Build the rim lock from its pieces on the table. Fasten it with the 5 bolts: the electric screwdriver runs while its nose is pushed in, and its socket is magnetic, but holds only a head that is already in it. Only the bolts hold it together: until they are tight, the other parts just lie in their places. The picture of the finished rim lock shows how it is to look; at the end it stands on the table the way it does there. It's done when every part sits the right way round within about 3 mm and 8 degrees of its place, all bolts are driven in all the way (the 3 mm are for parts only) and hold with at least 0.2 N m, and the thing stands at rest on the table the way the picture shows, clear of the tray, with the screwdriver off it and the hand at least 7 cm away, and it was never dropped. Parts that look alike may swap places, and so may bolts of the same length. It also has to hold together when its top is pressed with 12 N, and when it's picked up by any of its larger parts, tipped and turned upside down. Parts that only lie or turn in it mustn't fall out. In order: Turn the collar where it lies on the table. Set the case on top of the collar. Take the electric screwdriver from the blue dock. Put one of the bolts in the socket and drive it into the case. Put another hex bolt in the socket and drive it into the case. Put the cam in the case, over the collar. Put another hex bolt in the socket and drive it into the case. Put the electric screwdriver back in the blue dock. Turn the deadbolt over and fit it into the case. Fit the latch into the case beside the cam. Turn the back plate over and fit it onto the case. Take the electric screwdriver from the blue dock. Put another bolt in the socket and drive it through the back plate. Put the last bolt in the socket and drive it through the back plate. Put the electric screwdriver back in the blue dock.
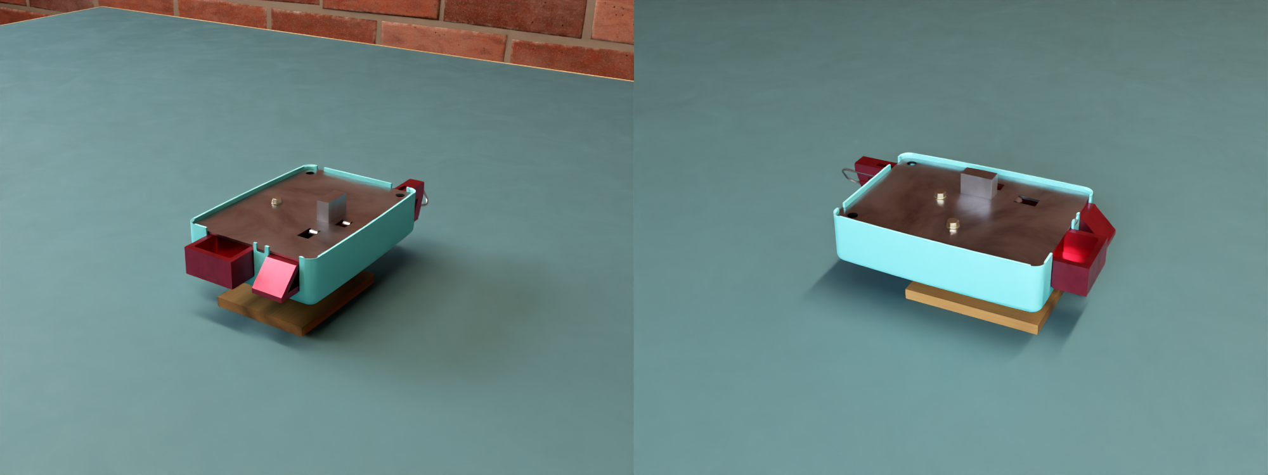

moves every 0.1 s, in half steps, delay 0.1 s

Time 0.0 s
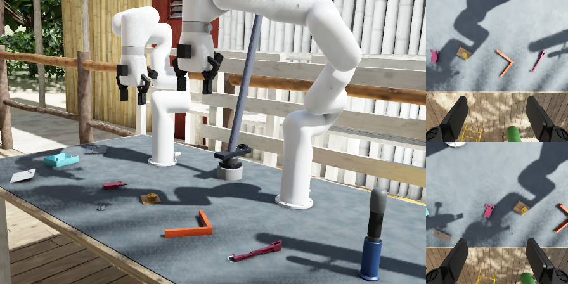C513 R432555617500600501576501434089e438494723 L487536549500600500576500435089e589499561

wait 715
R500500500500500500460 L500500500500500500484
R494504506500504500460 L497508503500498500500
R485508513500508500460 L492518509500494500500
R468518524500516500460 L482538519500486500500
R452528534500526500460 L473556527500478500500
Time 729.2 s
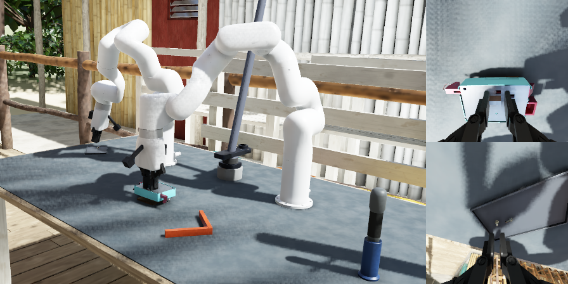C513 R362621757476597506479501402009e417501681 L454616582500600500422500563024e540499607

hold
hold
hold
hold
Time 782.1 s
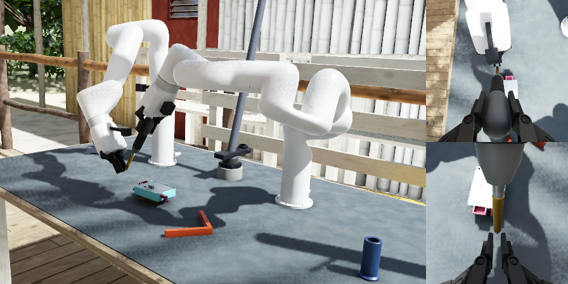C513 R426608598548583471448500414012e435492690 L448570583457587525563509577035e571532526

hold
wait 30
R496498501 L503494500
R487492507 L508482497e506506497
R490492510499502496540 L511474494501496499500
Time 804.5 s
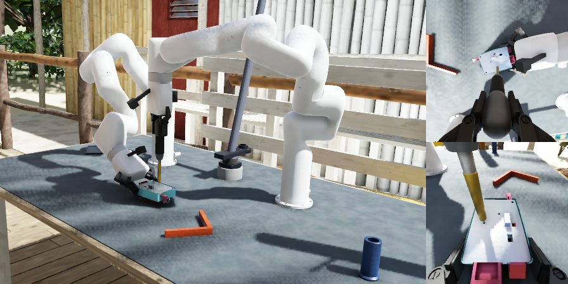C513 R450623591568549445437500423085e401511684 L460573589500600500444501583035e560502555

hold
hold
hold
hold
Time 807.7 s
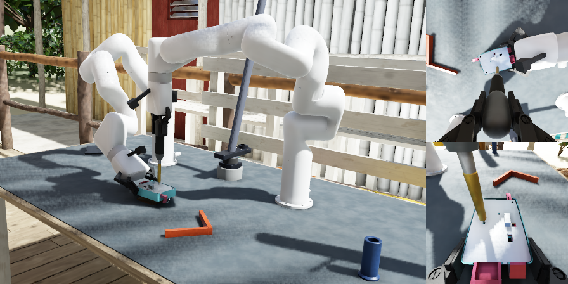C513 R450623591568549445437500423085e401511684 L460573589500600500444501583035e560502555

hold
hold
hold
hold
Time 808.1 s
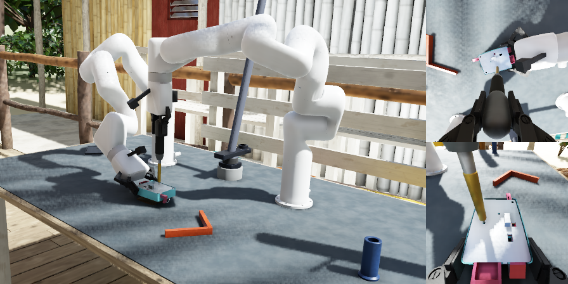C513 R450623591568549445437500423085e401511684 L460573589500600500444501583035e560502555

hold
hold
hold
hold
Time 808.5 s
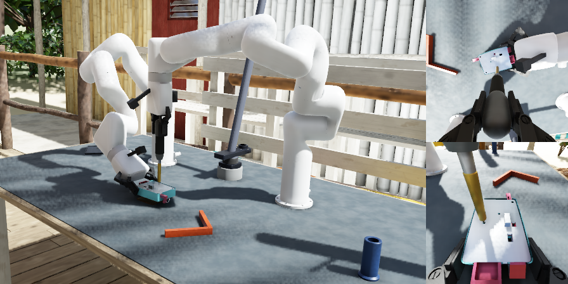C513 R450623591568549445437500423085e401511684 L460573589500600500444501583035e560502555

hold
hold
hold
hold
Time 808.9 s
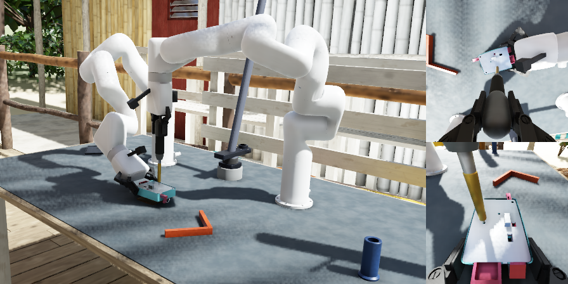C513 R450623591568549445437500423085e401511684 L460573589500600500444501583035e560502555

hold
hold
hold
hold
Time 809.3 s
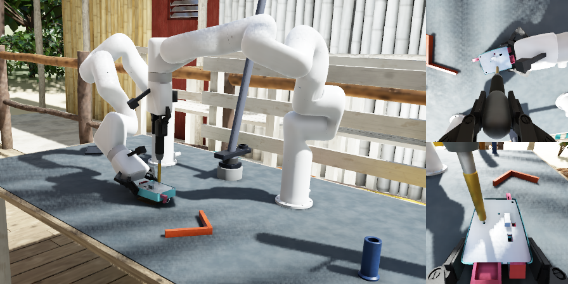C513 R450623591567549445437500423085e401511684 L460573589500600500444501583035e560502555

hold
hold
hold
hold
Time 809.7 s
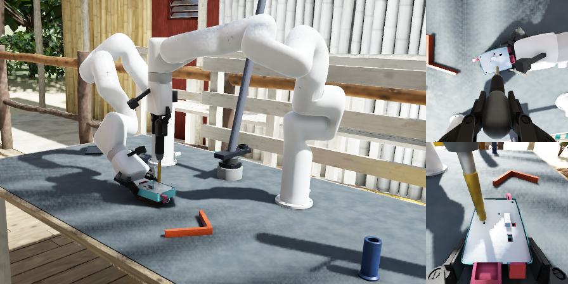C513 R450623591567549445437500423085e401511684 L460573589500600500444501583035e560502555

hold
hold
hold
hold
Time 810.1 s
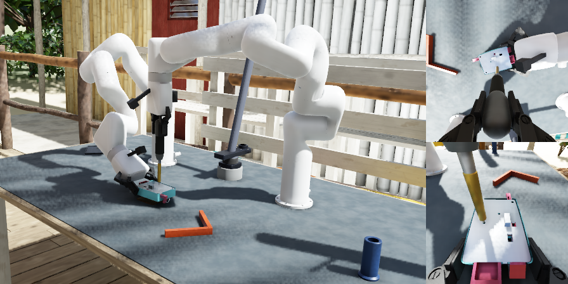C513 R450623591567549445437500423085e401511684 L460573589500600500444501583035e560502555

hold
hold
hold
hold
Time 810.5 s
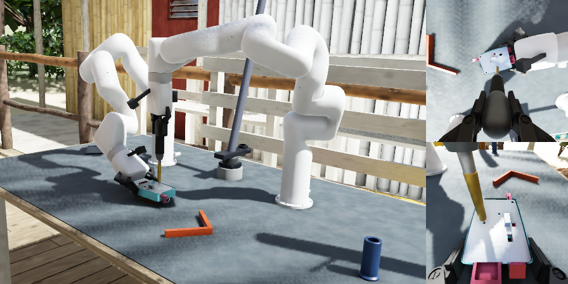C513 R450623591567549445437500423085e401511684 L460573589500600500444501583035e560502555

hold
hold
hold
hold
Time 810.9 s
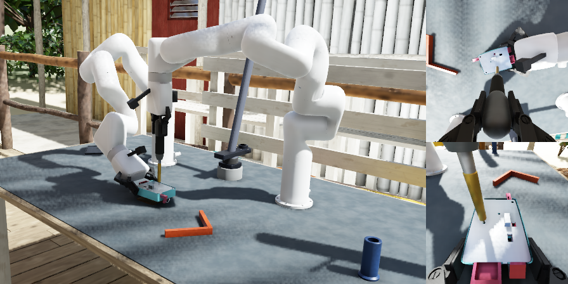C513 R450623591567549445437500423085e401511684 L460573589500600500444501583035e560502555

hold
hold
hold
hold
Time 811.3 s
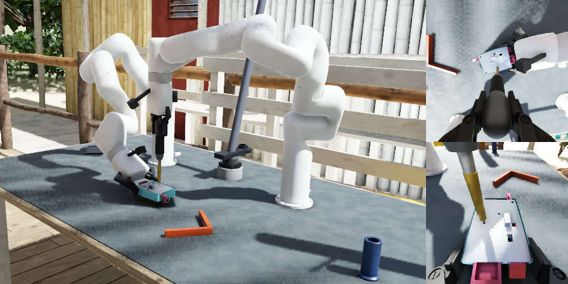C513 R450623591567549445437500423085e401511684 L460573589500600500444501583035e560502555

hold
hold
hold
hold
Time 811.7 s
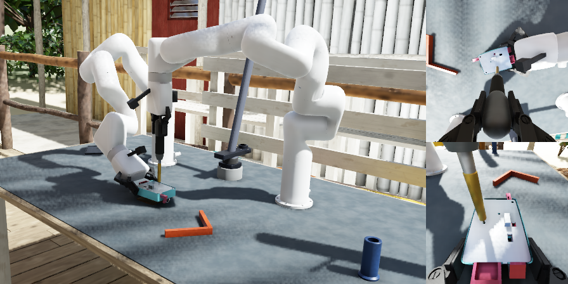C513 R450623591567549445437500423085e401511684 L460573589500600500444501583035e560502555

hold
hold
hold
hold
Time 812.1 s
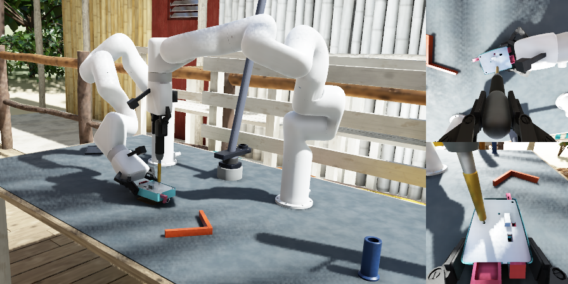C513 R450623591567549445437500423085e401511684 L460573589500600500444501583035e560502555

hold
hold
hold
hold
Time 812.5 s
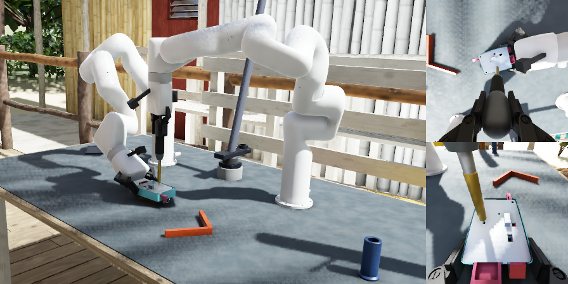C513 R450623591567549445437500423085e401511684 L460573589500600500444501583035e560502555

hold
hold
hold
hold
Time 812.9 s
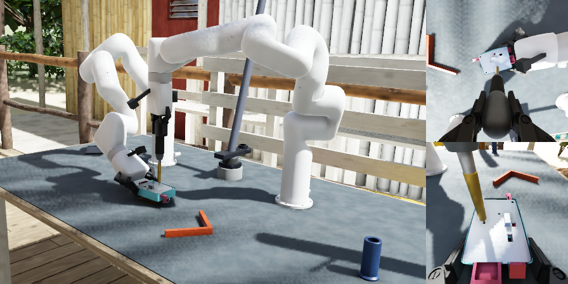C513 R450623591567549445437500423085e401511684 L460573589500600500444501583035e560502555

hold
hold
hold
hold
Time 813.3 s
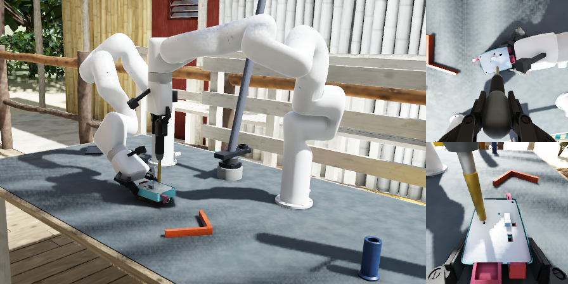C513 R450623591567549445437500423085e401511684 L460573589500600500444501583035e560502555

hold
hold
hold
hold
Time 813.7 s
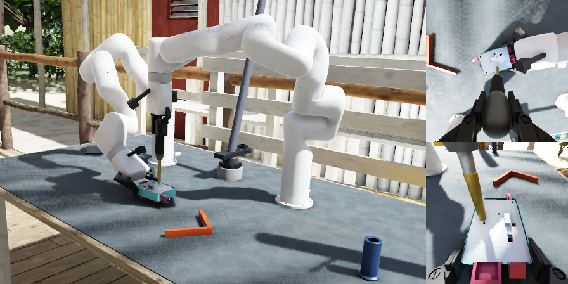C513 R450623591567549445437500423085e401511684 L460573589500600500444501583035e560502555

hold
hold
hold
hold
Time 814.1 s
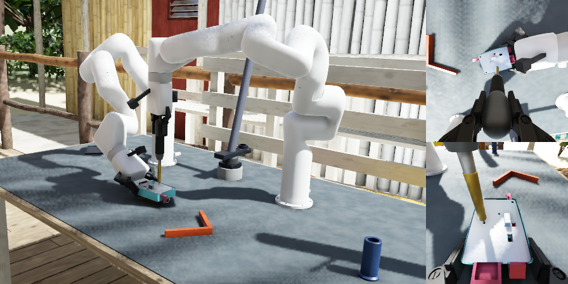C513 R450623591567549445437500423085e401511684 L460573589500600500444501583035e560502555

hold
hold
hold
hold
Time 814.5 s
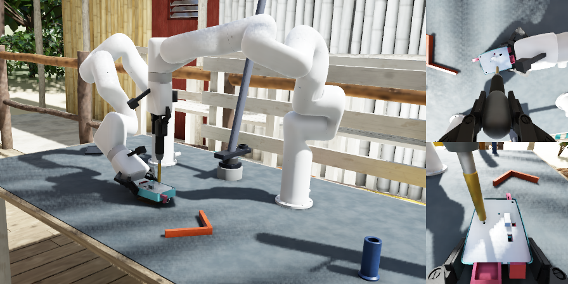C513 R450623591567549445437500423085e401511684 L460573589500600500444501583035e560502555

hold
hold
hold
hold
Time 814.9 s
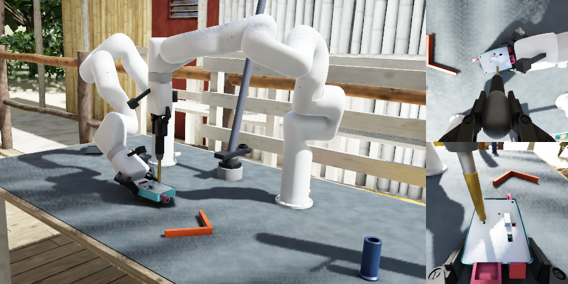C513 R450623591567549445437500423085e401511684 L460573589500600500444501583035e560502555

hold
hold
hold
hold
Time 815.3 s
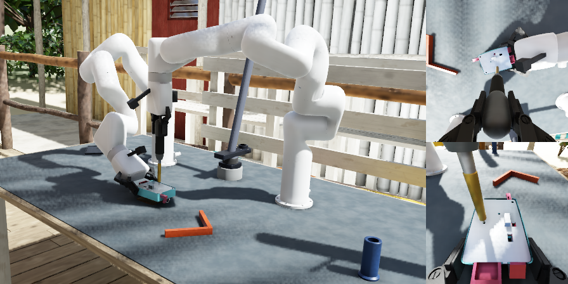C513 R450623591567549445437500423085e401511684 L460573589500600500444501583035e560502555

hold
hold
hold
hold
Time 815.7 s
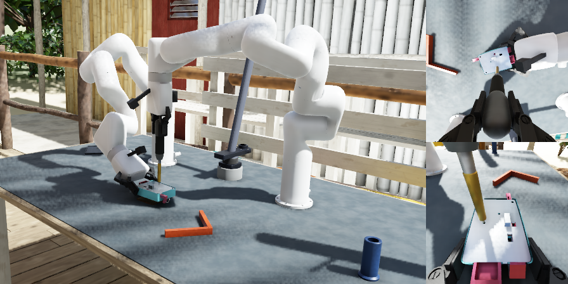C513 R450623591567549445437500423085e401511684 L460573589500600500444501583035e560502555

L501500501
L500504500
L500506500
L500506500
